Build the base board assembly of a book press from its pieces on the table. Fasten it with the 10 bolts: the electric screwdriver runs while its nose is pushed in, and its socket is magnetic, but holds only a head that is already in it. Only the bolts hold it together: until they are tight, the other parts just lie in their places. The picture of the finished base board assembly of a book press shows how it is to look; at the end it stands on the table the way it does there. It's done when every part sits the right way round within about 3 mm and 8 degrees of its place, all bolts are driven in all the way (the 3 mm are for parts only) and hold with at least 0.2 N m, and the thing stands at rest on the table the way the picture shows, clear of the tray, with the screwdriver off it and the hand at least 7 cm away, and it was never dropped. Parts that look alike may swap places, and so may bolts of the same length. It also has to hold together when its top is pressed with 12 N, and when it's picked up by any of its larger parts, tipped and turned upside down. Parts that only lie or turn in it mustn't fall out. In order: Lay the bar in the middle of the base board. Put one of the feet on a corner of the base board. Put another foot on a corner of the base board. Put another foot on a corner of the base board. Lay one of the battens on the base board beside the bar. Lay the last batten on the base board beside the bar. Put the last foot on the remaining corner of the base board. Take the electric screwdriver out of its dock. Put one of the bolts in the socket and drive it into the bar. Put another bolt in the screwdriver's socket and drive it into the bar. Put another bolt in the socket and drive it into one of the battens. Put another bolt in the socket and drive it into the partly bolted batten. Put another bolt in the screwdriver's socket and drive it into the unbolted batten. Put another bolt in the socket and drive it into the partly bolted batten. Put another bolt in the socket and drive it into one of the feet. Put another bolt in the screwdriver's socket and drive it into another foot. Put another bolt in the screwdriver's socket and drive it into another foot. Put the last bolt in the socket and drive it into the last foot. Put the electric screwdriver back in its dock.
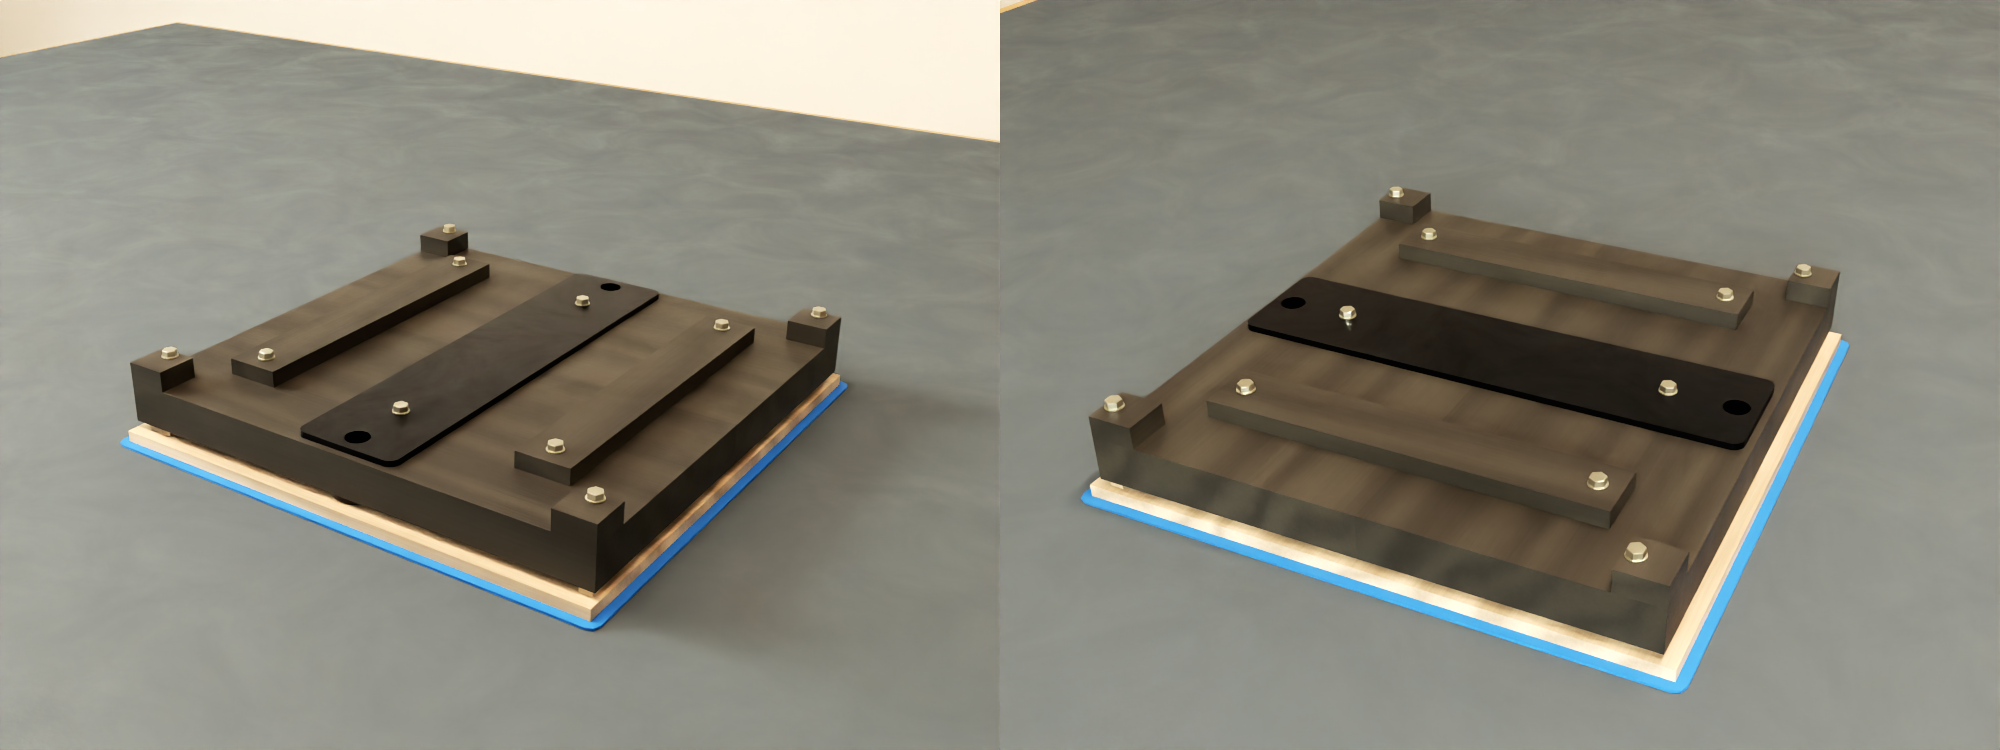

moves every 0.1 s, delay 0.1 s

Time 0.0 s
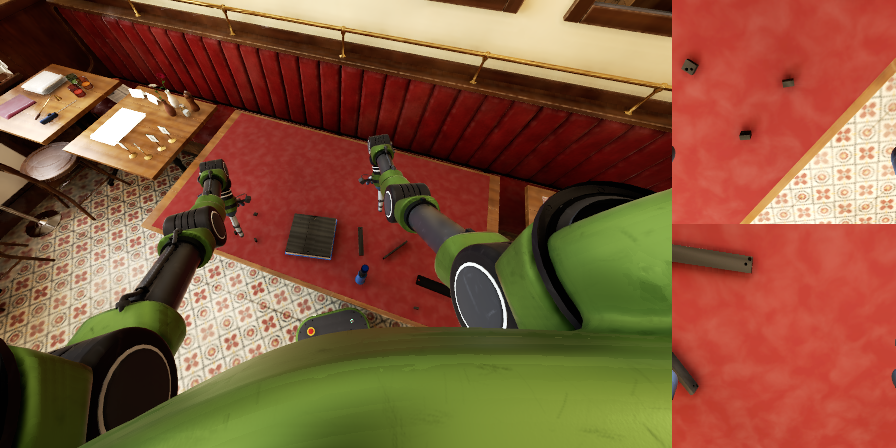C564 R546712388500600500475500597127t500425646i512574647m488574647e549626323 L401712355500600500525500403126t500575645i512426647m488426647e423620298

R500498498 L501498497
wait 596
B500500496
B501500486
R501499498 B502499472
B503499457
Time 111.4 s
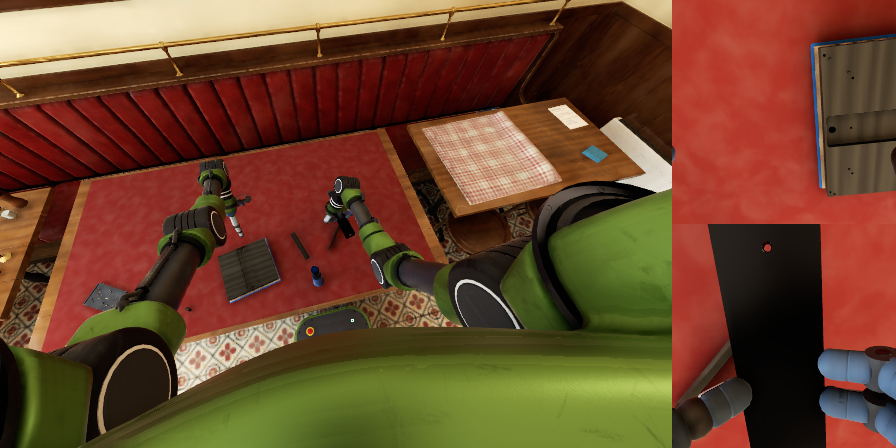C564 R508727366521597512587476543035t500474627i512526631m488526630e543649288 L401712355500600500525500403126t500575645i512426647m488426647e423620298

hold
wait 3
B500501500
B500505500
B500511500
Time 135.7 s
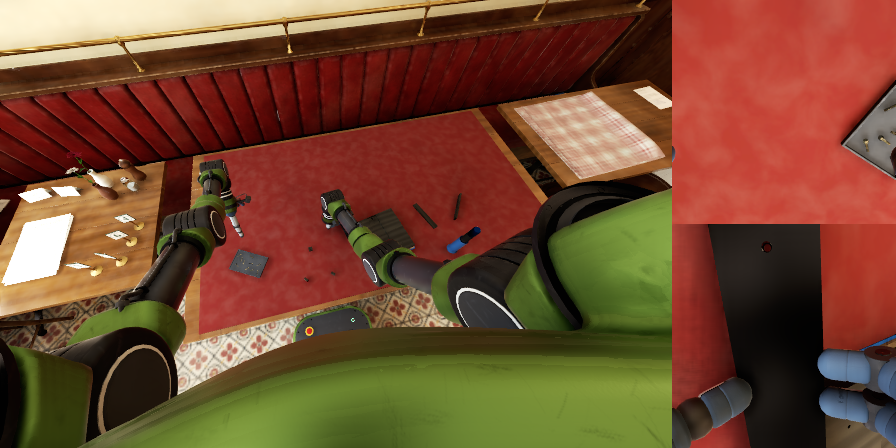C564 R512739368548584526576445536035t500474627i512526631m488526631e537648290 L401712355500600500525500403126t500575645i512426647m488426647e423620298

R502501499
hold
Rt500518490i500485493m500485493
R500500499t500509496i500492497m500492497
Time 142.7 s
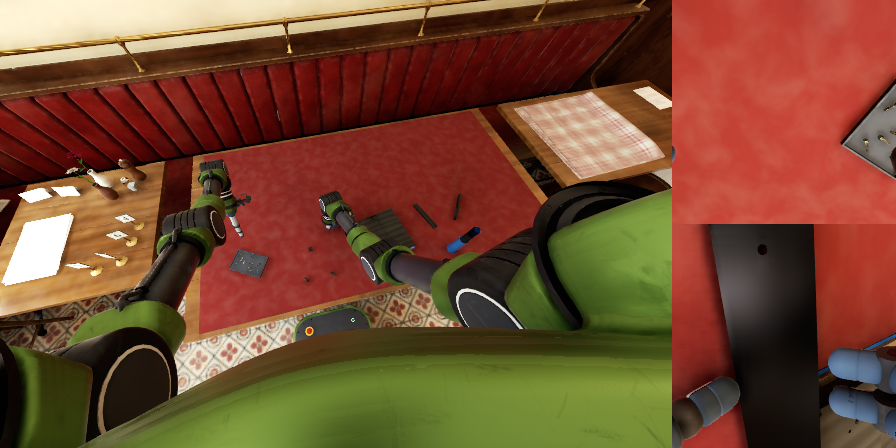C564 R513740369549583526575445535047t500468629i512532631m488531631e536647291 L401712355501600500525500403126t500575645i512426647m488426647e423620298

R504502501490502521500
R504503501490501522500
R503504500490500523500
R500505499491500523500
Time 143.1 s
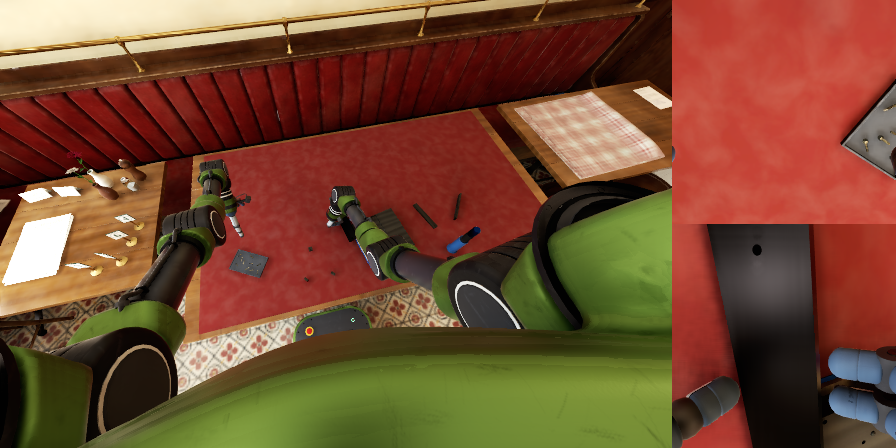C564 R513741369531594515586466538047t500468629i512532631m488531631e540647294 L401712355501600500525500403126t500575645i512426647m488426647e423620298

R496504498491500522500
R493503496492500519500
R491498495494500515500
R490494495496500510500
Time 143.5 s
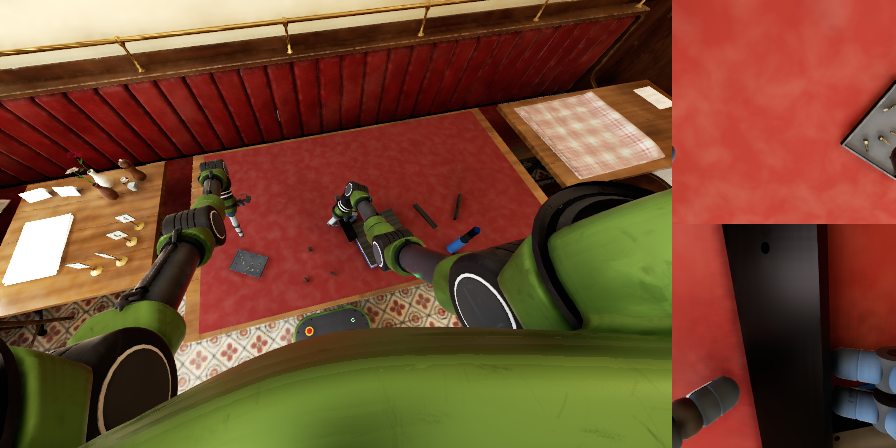C564 R512743368509600505591490540047t500468629i512532631m488531631e544645299 L401712355500600500525500403126t500575645i512426647m488426647e423620298

R491491495
R491490494t500503501
R492492495t500511501
Rt500512501
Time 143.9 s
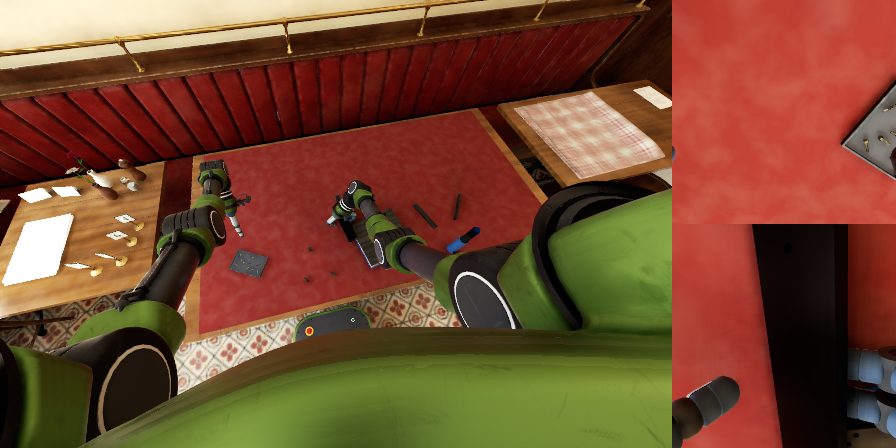C564 R508741367500600501591500541047t500469630i512533631m488533631e544645298 L401712355500600500525500403126t500575645i512426647m488426647e423620298

Rt500512500
Rt500499498i500498499m500498499
Rt500498498i500497499m500496499
Rt500498498i500496499
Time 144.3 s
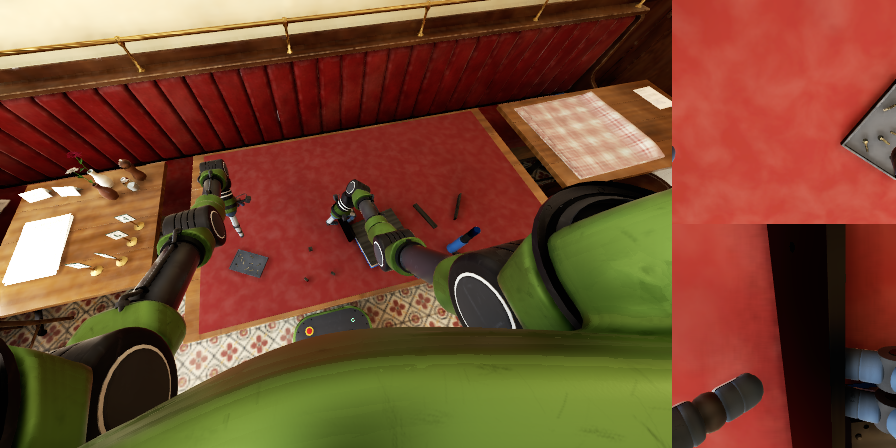C564 R508740367500600501591500541036t500480630i512532631m488532631e544645298 L401712355500600500525500403126t500575645i512426647m488426647e423620298

Rt500502499i500495499m500495499
hold
Rt500502499m500496499
Rt500502500i500497500m500497500
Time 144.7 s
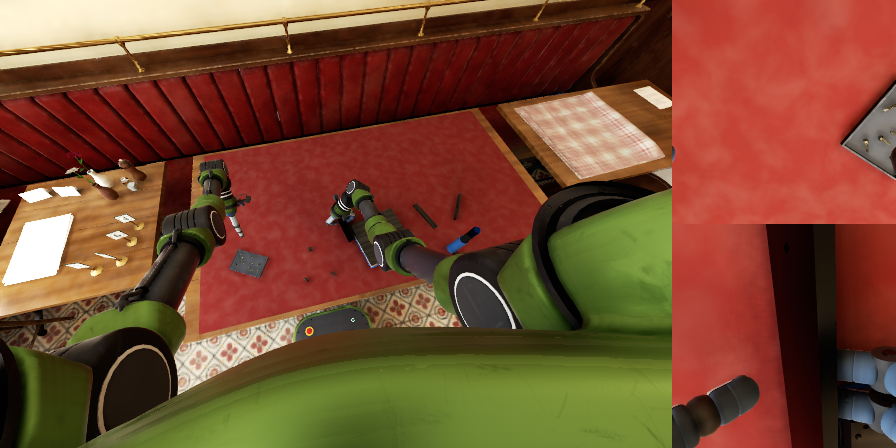C564 R507740367500600501591500541033t500479628i512528630m488528630e544645298 L401712355500600500525500403126t500575645i512426647m488426647e423620298

Rt500502500m500497500
Rt500502500i500498500
Rt500502500i500497500m500497500
Rt500502500
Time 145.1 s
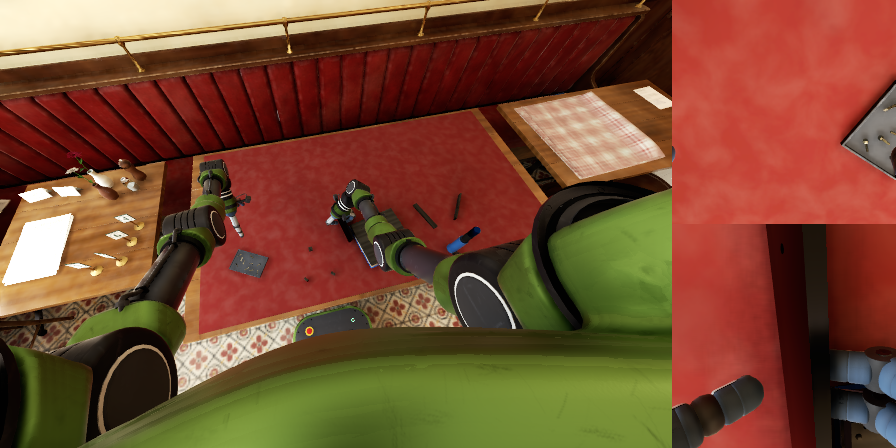C564 R508740367500600501591500541028t500481628i512526630m488526630e544645298 L401712355500600500525500403126t500575645i512426647m488426647e423620298

Rt500502500
Rt500502500i500498500m500498500
Rt500502500i500498500m500498500
Rt500502500i500498500m500497500
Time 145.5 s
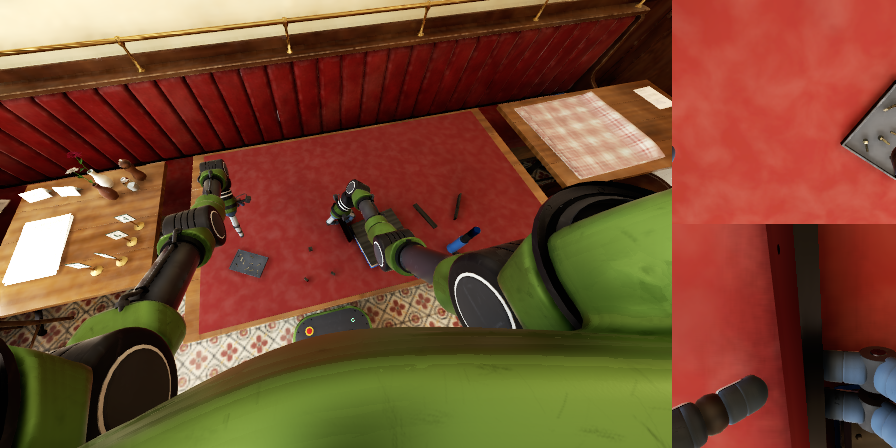C564 R508740367500600501591500541024t500483628i512523630m488523630e544645298 L401712355500600500525500403126t500575645i512426647m488426647e423620298

Rt500502500i500498500
Rt500502500i500498500m500498500
Rt500502500i500498500m500498500
Rt500502500i500498500m500498500
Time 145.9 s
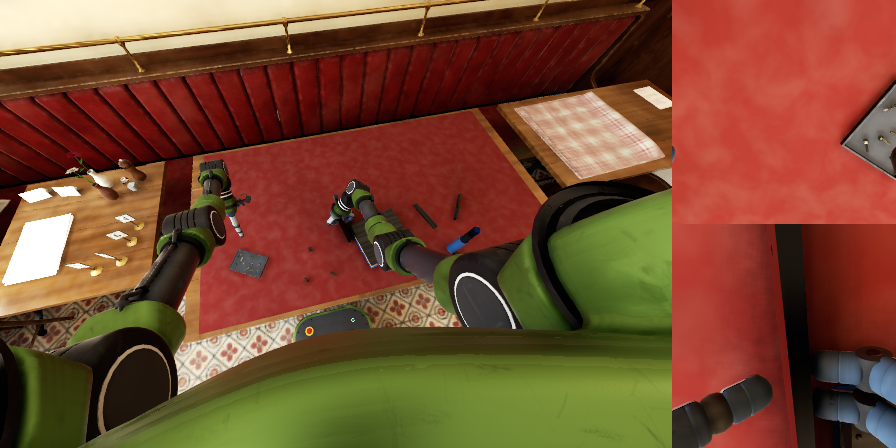C564 R508740367500600501591500541019t500485627i512521630m488521630e544645298 L401712355500600500525500403126t500575645i512426647m488426647e423620298

Ri500498500m500498500
Rt500502500i500498500m500498500
Ri500498500m500498500
Ri500498500m500498500
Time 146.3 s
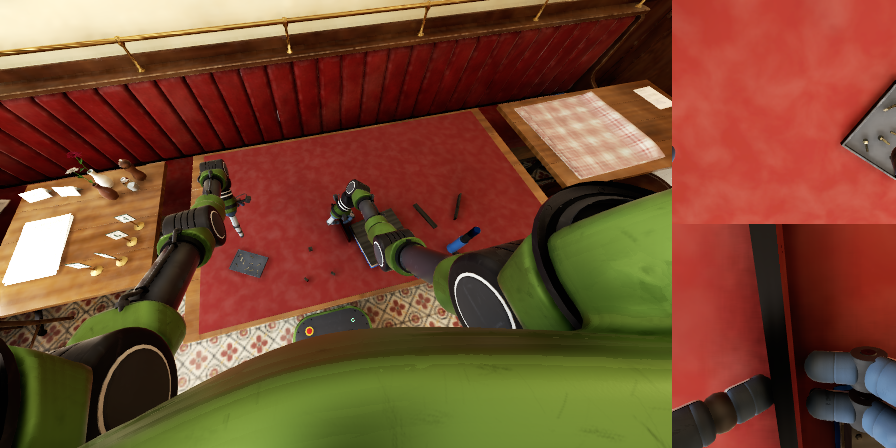C564 R508740367500600501591500541015t500487627i512519630m488519630e544645298 L401712355500600500525500403126t500575645i512426647m488426647e423620298

Ri500498500m500498500
Ri500498500
hold
Rm500499500
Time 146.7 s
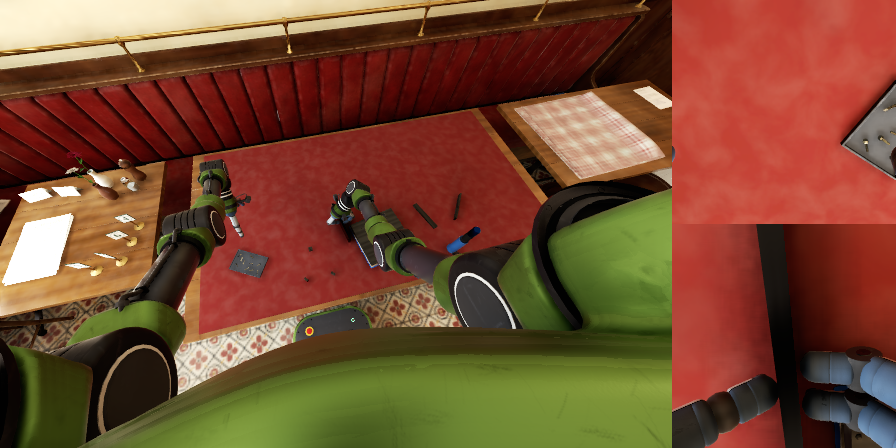C564 R508740367500600501591500541012t500488627i512517630m488517629e544645298 L401712355500600500525500403126t500575645i512426647m488426647e423620298

R500498499502500495500t500496502i500498501m500498501
R500498498504500490500
R498497498507500485500
R497498497508500482500
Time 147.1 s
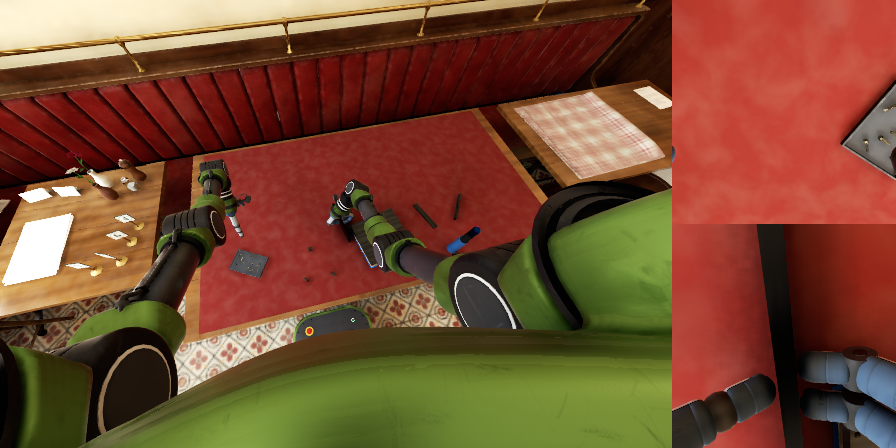C564 R508740367504600502591496541012t500486629i512515630m488515630e543646297 L401712355500600500525500403126t500575645i512426647m488426647e423620298

R496498497508500481500
R495499497509500481500
R495499497508500481500
R495500496508500482500
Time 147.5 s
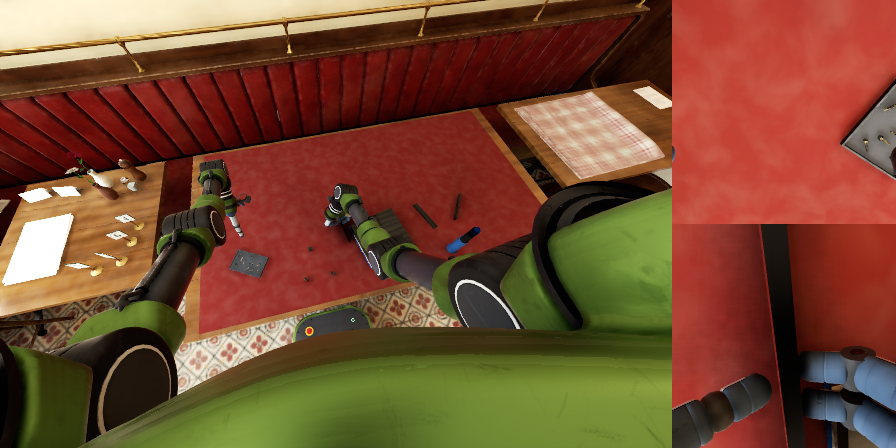C564 R507739366525596512588472539013t500485629i512515631m488515631e539647292 L401712355500600500525500403126t500575645i512426647m488426647e423620298

R496499497506500486500
Rt500496500i500503500m500503500
Rt500487500i500512500m500512500
Rt500480499i500517500m500517500
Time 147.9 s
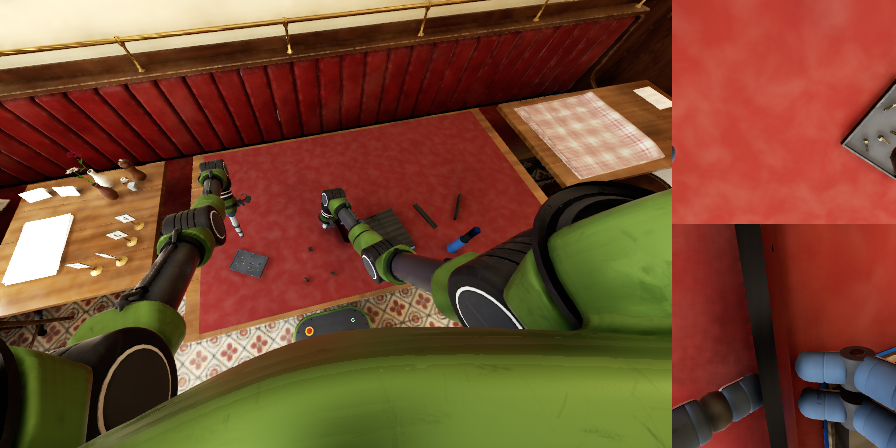C564 R506739366538591517583458537015t500483630i512515631m488515631e537647292 L401712355501600500525500403126t500575645i512426647m488426647e423620298

Rt500481498i500514500m500514500
Rt500487497
hold
R500499499500500501500t500497498
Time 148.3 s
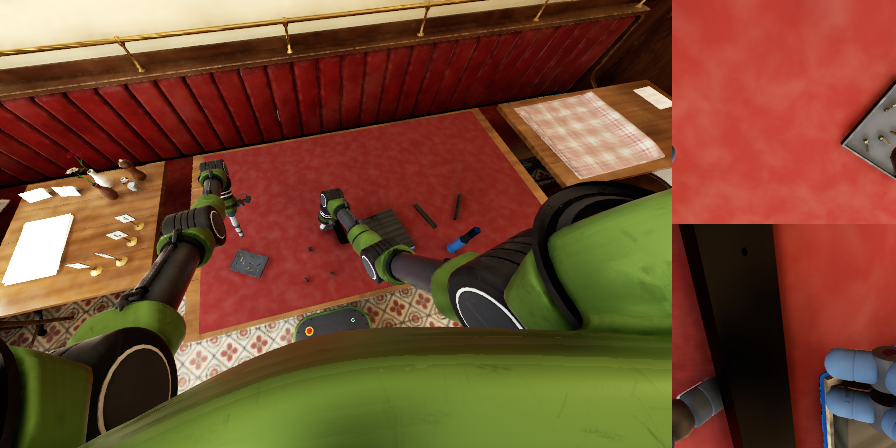C564 R506740366539590518583457537051t500463629i512531631m488531631e536647292 L401712355500600500525500403126t500575645i512426647m488426647e423620298

R500502499499500504500t500498499
R499505498497500507500t500498499
R496508497496500509500t500499499
R492508496496500509500
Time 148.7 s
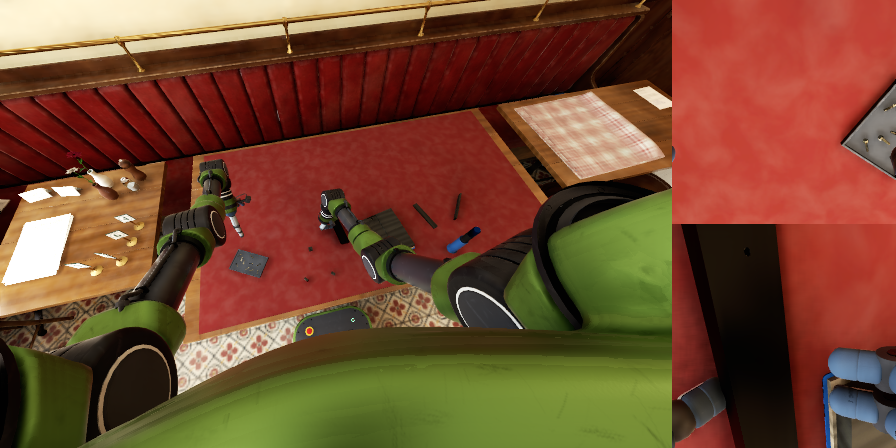C564 R506740366536592517584460537051t500463629i512531631m488531631e537647292 L401712355501600500525500403126t500575645i512426647m488426647e423620298

R487504494497500507500t500500499
R484498493498500505500t500498503i500503503m500502503
R487488494498500506500t500498503
R493481497497500508500t500501503i500502502m500502502
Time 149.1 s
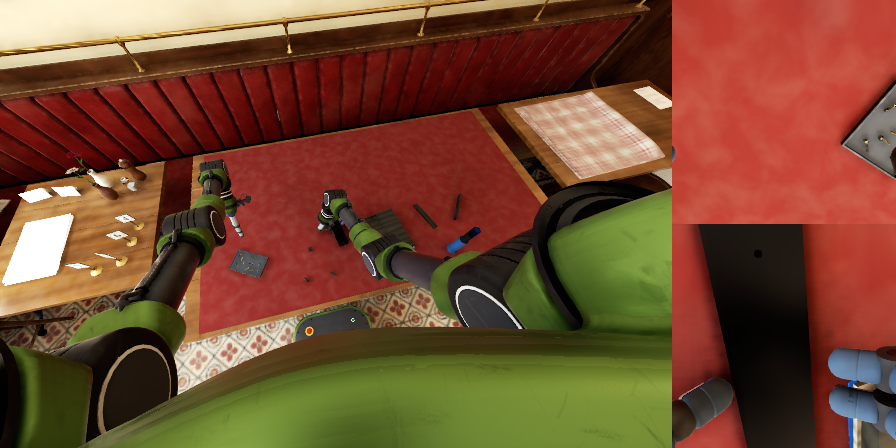C564 R502742364529595514586468538052t500464629i512532631m488532631e536646293 L401712355500600500525500403126t500575645i512426647m488426647e423620298

R499478503495500513500
R503480507493500517500
R504485509492500519500
R504488508493500517500
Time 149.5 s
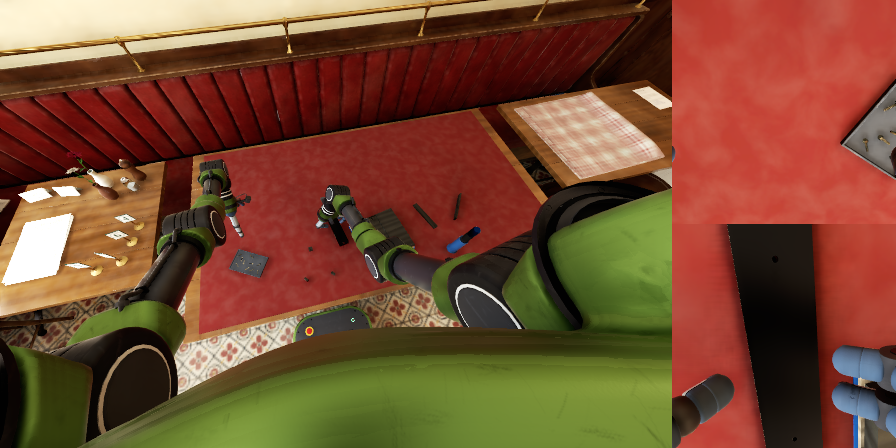C564 R500737365519598509589479540053t500464632i512534633m488534633e539647293 L401712355501600500525500403126t500575645i512426647m488426647e423620299

R503492506495500513500
hold
hold
R500498499
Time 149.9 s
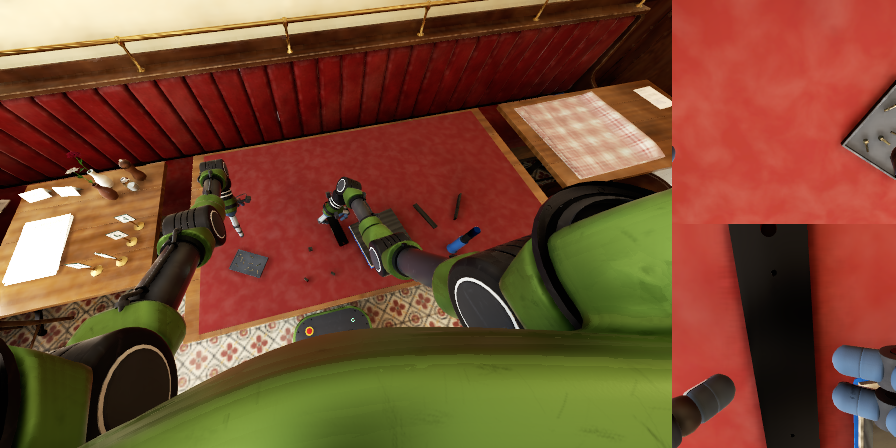C564 R501734367503600503591496541053t500465632i512534633m488534633e542646295 L401712355500600500525500403126t500575645i512426647m488426647e423619298

hold
hold
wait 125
R502504497
R504514493500499499500
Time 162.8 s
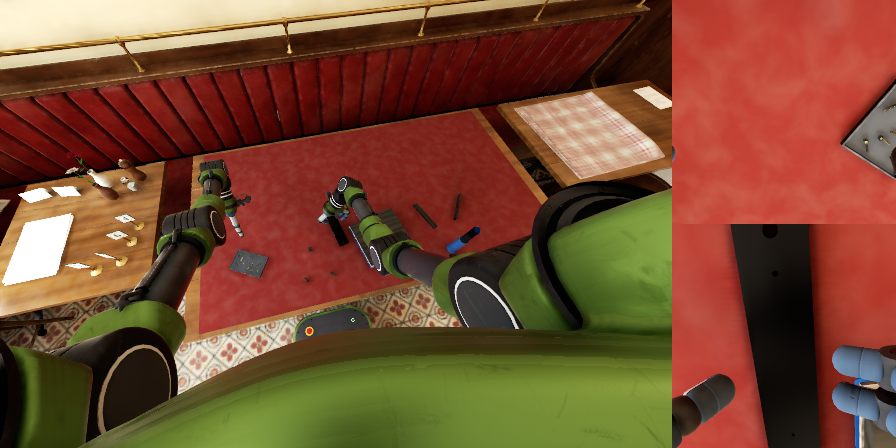C564 R501734367502600502591497541053t500465632i512534633m488534633e542646296 L401712355500600500525500403126t500575645i512426647m488426647e423620298

R506523490
R506526490
R504523492
R503519495
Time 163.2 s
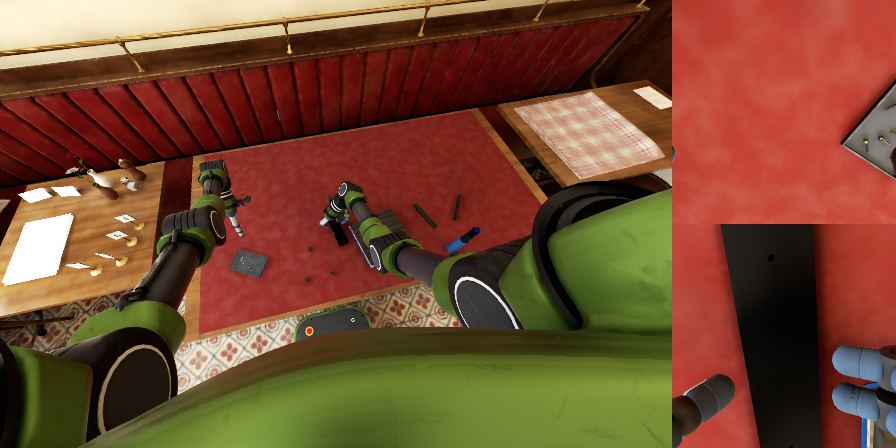C564 R502740364503600502591496541053t500465632i512534633m488534633e542646296 L401712355500600500525500403126t500575645i512426647m488426647e423620298

R501514497
R501511499
R501507499
R501505499500500500500
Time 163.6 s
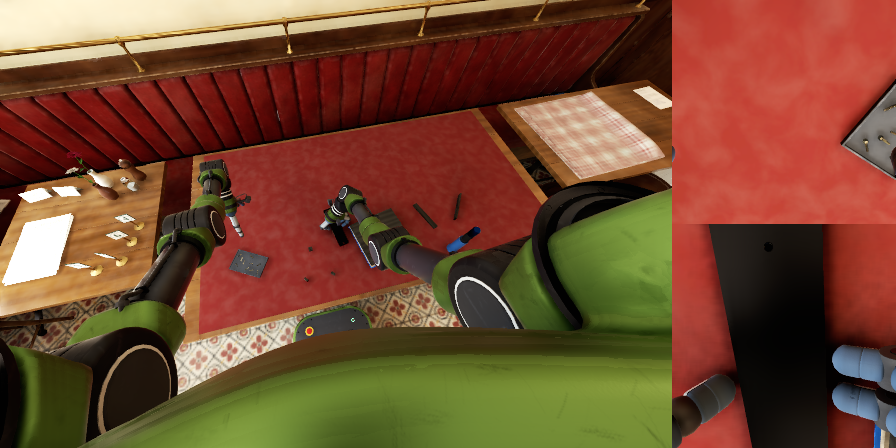C564 R502745364503600502591496542052t500465631i512534633m488534633e541644299 L401712355500600500525500403126t500575645i512426647m488426647e423620298

Rt500506498i500495497m500495497
hold
Ri500495498
Rt500505500i500501500m500501500
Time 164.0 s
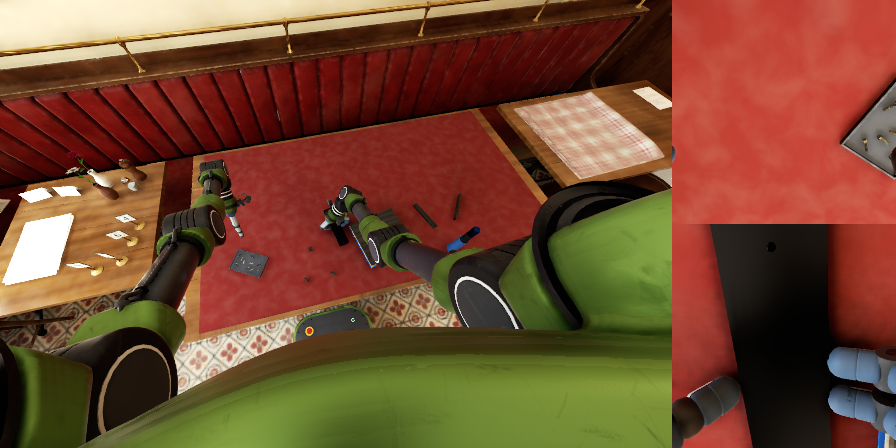C564 R502746364502600502591497541045t500469629i512531631m488531631e540643301 L401712356501600500525500403126t500575645i512426647m488426647e423619299

Rt500502500i500497499m500497499
Rt500511496i500491497m500490497
Rt500519490i500484493m500484493
Rt500522488i500482493m500482493
Ri500482493m500482493
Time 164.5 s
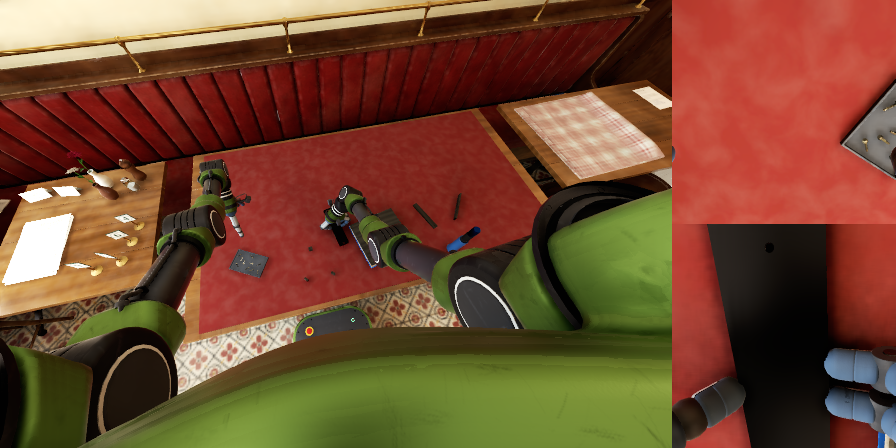C564 R502746364503600502591497541041t500471628i512529630m488529630e540643301 L401712356501600500525500403126t500575645i512426647m488426647e423619299

hold
Rt500517493i500484494m500484494
Rt500517493i500483494m500483494
Rt500518492
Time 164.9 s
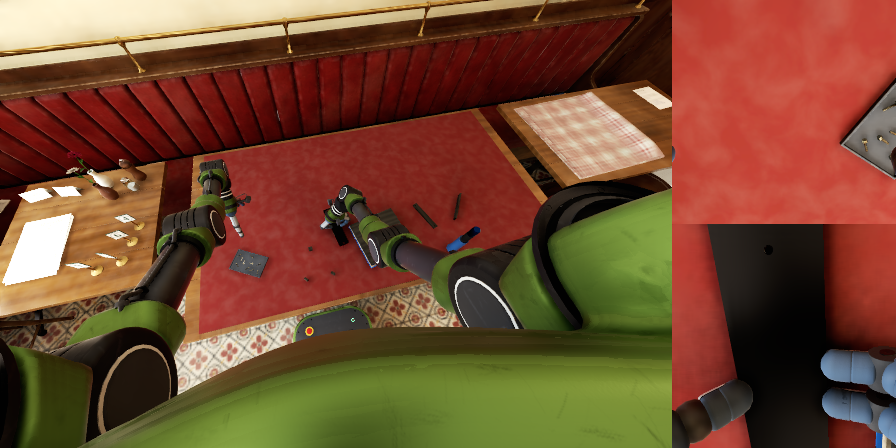C564 R502745365503600502591497541036t500475625i512527630m488527629e540643301 L401712356500600500525500403126t500575645i512426647m488426647e423619299

hold
R501502497
hold
Rm500483493
R501501497i500483493
hold
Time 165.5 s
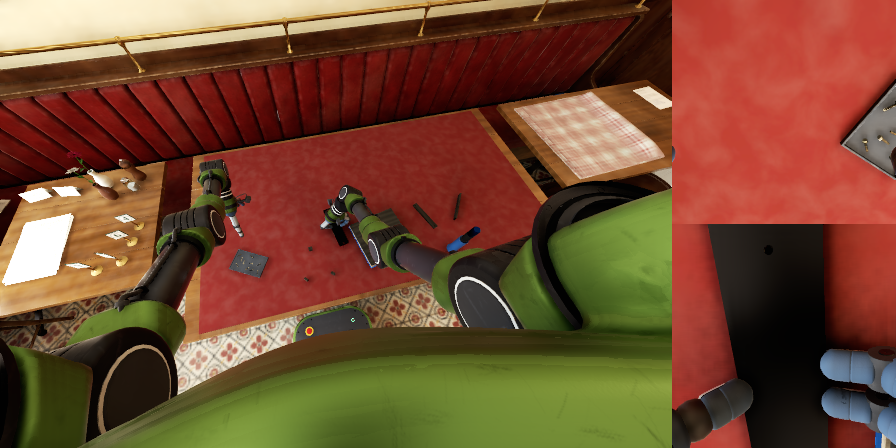C564 R502745364503600502591497541035t500475626i512527630m488527630e540644300 L401712356500600500525500403126t500575645i512426647m488426647e423619299

hold
R501500497
hold
hold
R501499497
hold
hold
R501498497
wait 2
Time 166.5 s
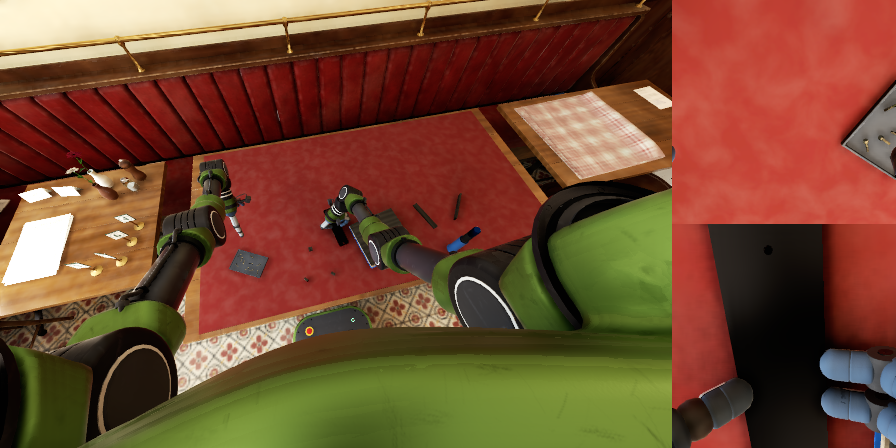C564 R502745364503600502591497541035t500475626i512527630m488527630e541644299 L401712355500600500525500403126t500575645i512426647m488426647e423620298

R501497498
hold
R501497498
hold
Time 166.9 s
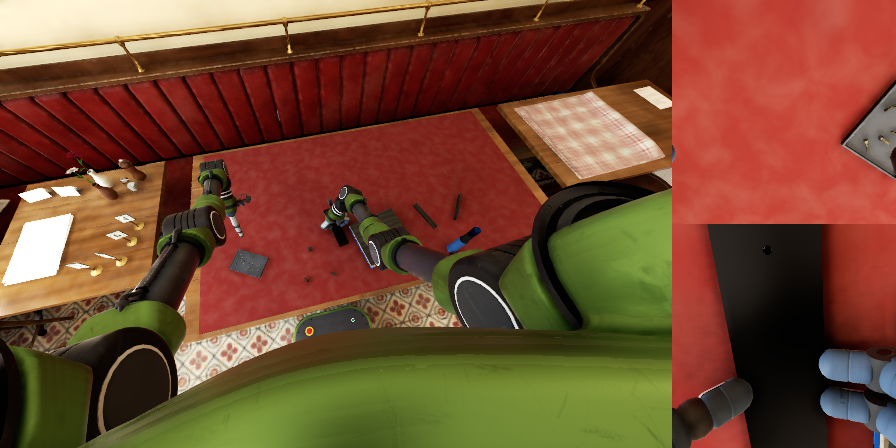C564 R502745364503600502591496541035t500475627i512527630m488527630e541644299 L401712355500600500525500403126t500575645i512426647m488426647e423620298

R500496498
hold
R500496499
R500495500
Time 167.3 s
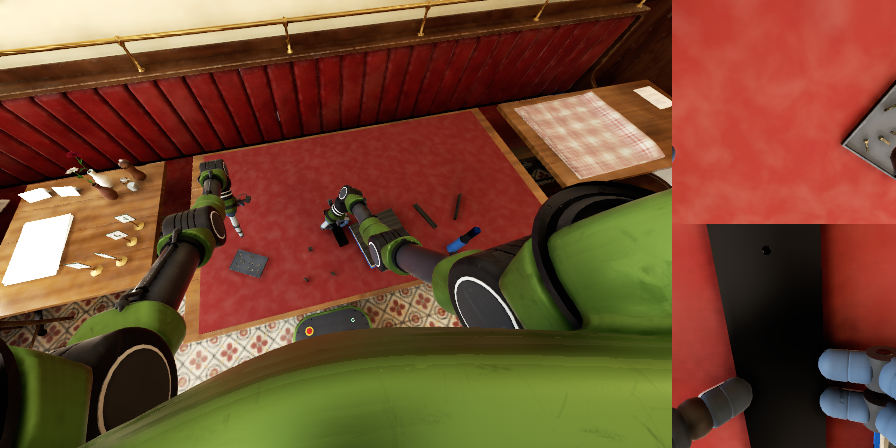C564 R502745363503600502591496541035t500475627i512526630m488526630e541645298 L401712355500600500525500403126t500575645i512426647m488426647e423620298

hold
R500494500t500519489
hold
R501493499
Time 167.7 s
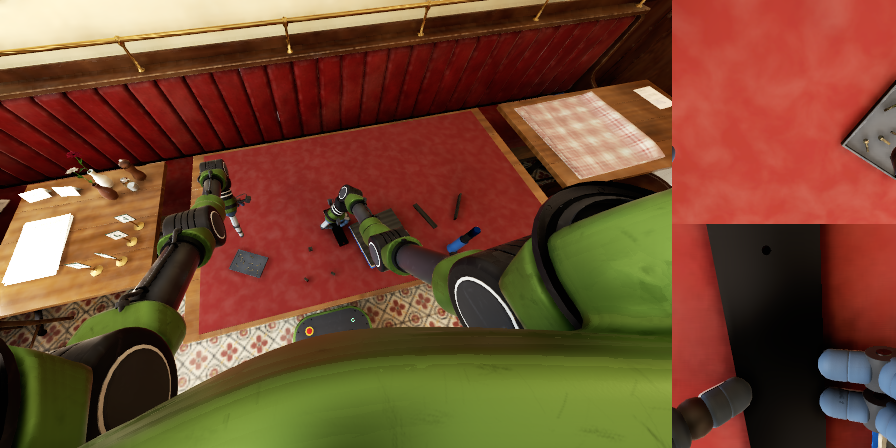C564 R502744364503600502591496541035t500474627i512526630m488526630e541645298 L401712355500600500525500403126t500575645i512426647m488426647e423620298

hold
R501494499
hold
hold
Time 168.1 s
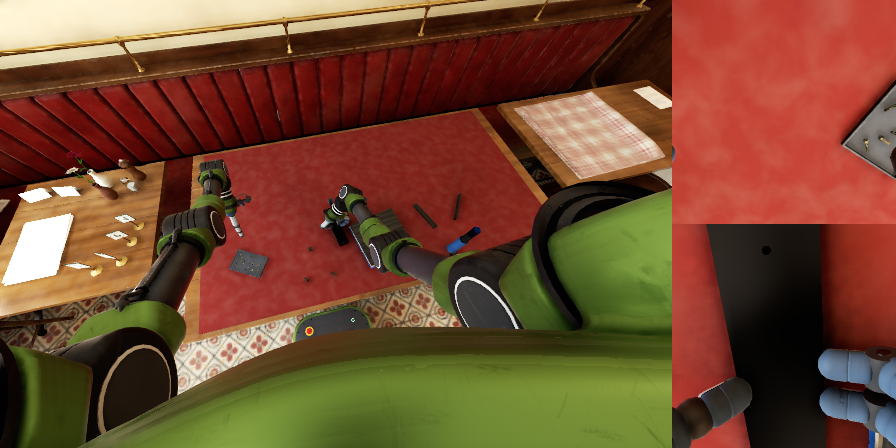C564 R502743364503600502591496541035t500474627i512526630m488526630e541645297 L401712355500600500525500403126t500575645i512426647m488426647e423620298

R500497499
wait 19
R501494496
R502487488500499501500
R503480477
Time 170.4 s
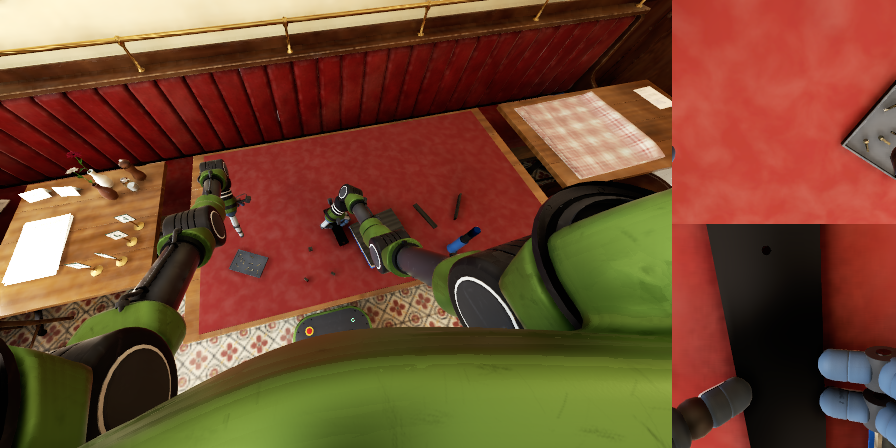C564 R502743363503600502591496541035t500474627i512526630m488526630e541645297 L401712355500600500525500403126t500575645i512426647m488426647e423620298

R504476464
R505474455499499501500
R505475450
R505476450499499502500
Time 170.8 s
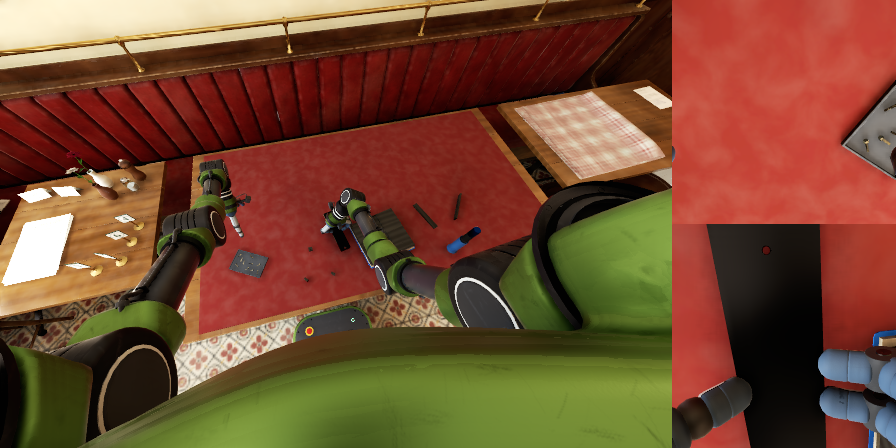C564 R504736353502600502591497542035t500474627i512526630m488526630e545651284 L401712355501600500525500403126t500575645i512426647m488426647e423620298

R505479455
R505483465
R503488478
hold
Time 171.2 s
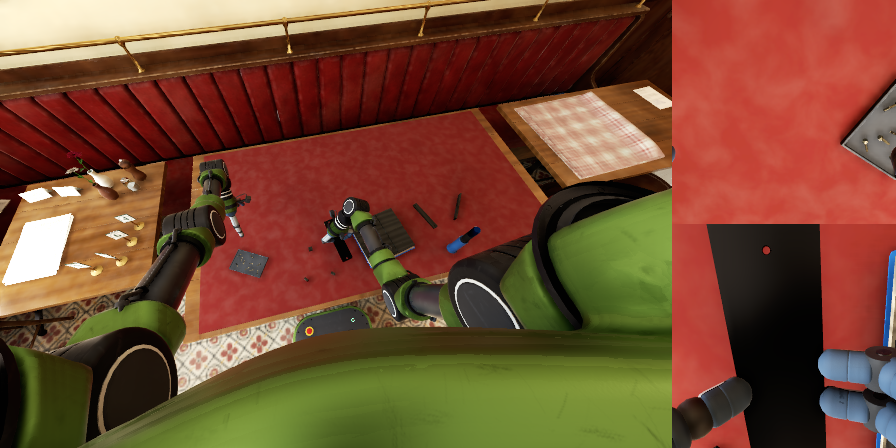C564 R505730340501600501590499543035t500474627i512526630m488526630e551655267 L401712355501600500525500403126t500575645i512426647m488426647e423619299

hold
hold
hold
hold
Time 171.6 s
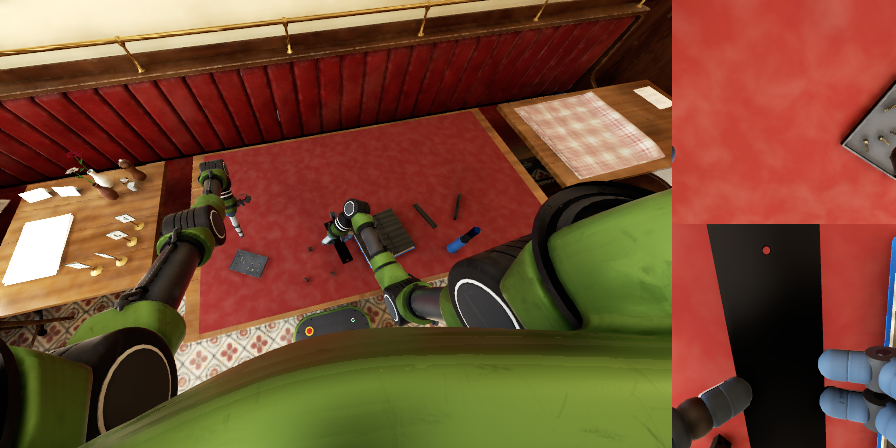C564 R505730339501600501590499543035t500474627i512526630m488526630e551656266 L401712355500600500525500403126t500575645i512426647m488426647e423619298

hold
B500495500
B500485500
B500470500
B500457499
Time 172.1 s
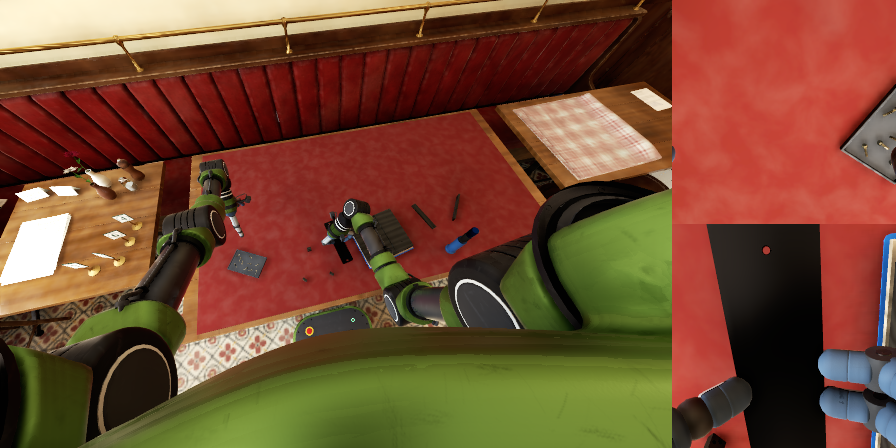C564 R507730339501600501590499543035t500474627i512526630m488526630e552656267 L402713356501600500525500403126t500575645i512426647m488426647e424619299

R506498500 B500446499
B500439498
B500436499
B500438499
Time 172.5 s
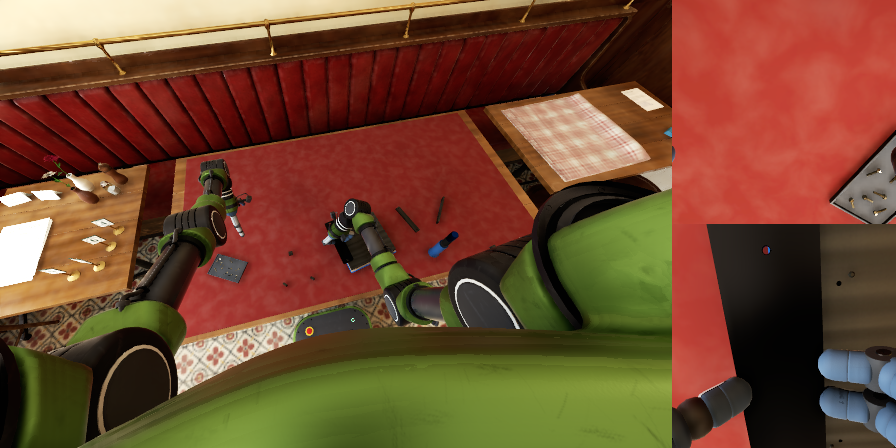C564 R506730339500600501590499543035t500474627i512526630m488526630e548656265 L402712355500600500525500403126t500575645i512426647m488426647e420620297

R498497499500500500500 B500444499
B500453499
B500464499
B500477500
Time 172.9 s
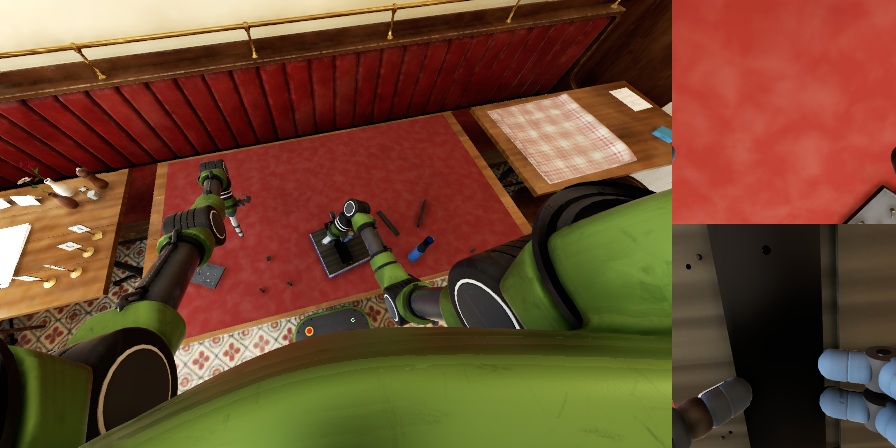C564 R504730339500600500590500543035t500474627i512526630m488526630e548656266 L400712355500600500525500403126t500575645i512426647m488426647e420619298

R497497498
hold
hold
hold
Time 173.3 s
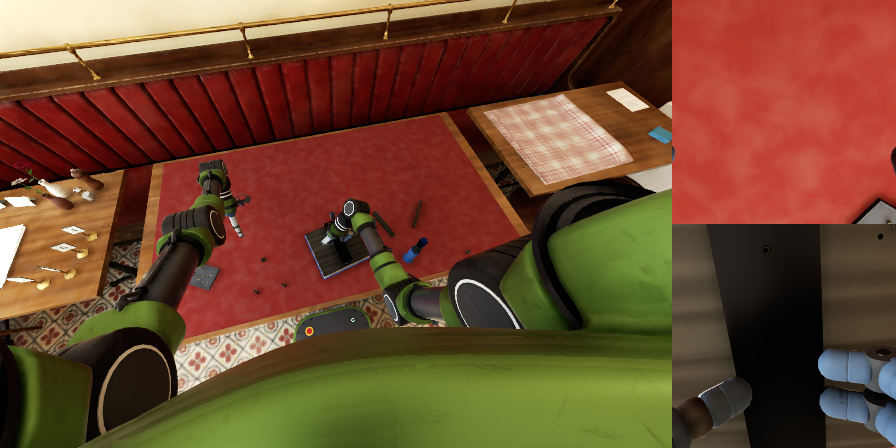C564 R505730339500600500590499543035t500474627i512526630m488526630e551656266 L400712355500600500525500403126t500575645i512426647m488426647e422619298

hold
hold
hold
hold
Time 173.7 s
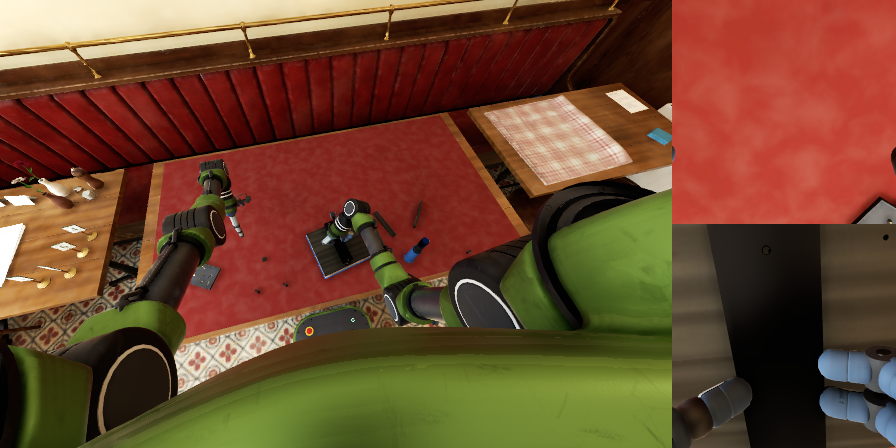C564 R505730339500600501590499543035t500474627i512526630m488526630e551656266 L401712355500600500525500403126t500575645i512426647m488426647e423619298

hold
hold
hold
hold
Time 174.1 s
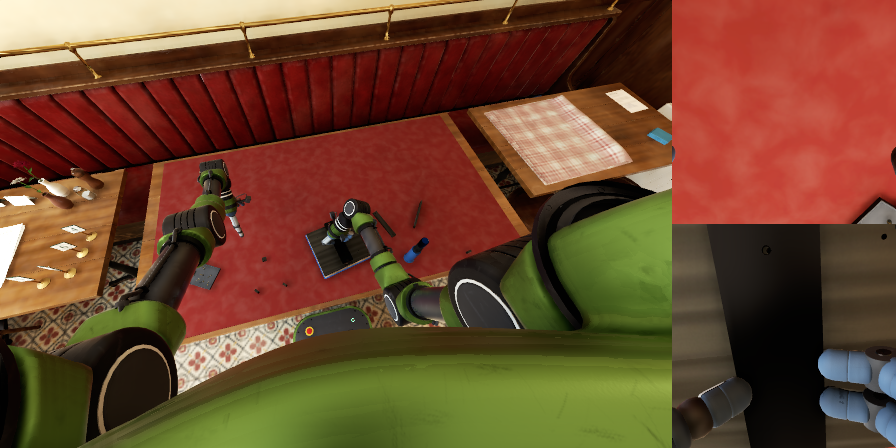C564 R506730339501600501590499543035t500474627i512526630m488526630e552656267 L401712355501600500525500403126t500575645i512426647m488426647e423619298

hold
hold
hold
hold
hold
